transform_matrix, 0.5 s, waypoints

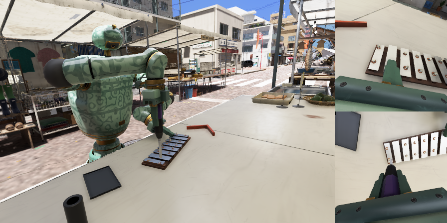R 572 -267 184, 0 0 -100, -3 100 0, 29. L 511 -34 33, 88 0 -47, 0 -100 1, 0. Base. Camera 874 -787 374, -43 87 -25, 90 44 -5
right matrix: -1.000 -0.031 0.000 0.572 -0.031 1.000 -0.004 -0.267 0.000 -0.004 -1.000 0.184; gripper: 0.029
left matrix: 0.469 0.004 0.883 0.511 0.009 -1.000 0.000 -0.034 0.883 0.008 -0.469 0.033; gripper: 0.000
base: 0.000 0.000 0.000

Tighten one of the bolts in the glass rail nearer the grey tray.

right matrix: -1.000 -0.020 -0.005 0.581 -0.020 1.000 -0.005 -0.209 0.005 -0.005 -1.000 0.184; gripper: 0.018
left matrix: 0.501 0.003 0.865 0.510 -0.001 -1.000 0.005 -0.033 0.865 -0.003 -0.501 0.021
base: 0.000 0.000 0.001
